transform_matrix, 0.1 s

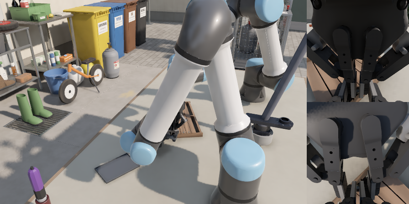R 359 129 812, 2 1 -100, 94 -34 1, 5. L 364 146 807, -26 -90 -34, -96 28 0, 31. Camera 72 1046 1454, 34 -82 -47, -93 -38 -2
right matrix: 0.341 0.940 0.017 0.359 0.940 -0.341 0.012 0.129 0.017 0.012 -1.000 0.812; gripper: 0.005
left matrix: -0.099 -0.960 -0.261 0.364 -0.328 0.279 -0.903 0.146 0.939 -0.004 -0.343 0.807; gripper: 0.031

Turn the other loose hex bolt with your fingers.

right matrix: 0.329 0.944 0.007 0.356 0.944 -0.329 0.004 0.125 0.006 0.005 -1.000 0.791; gripper: 0.000
left matrix: -0.096 -0.960 -0.262 0.365 -0.327 0.279 -0.903 0.146 0.940 -0.001 -0.341 0.808; gripper: 0.000
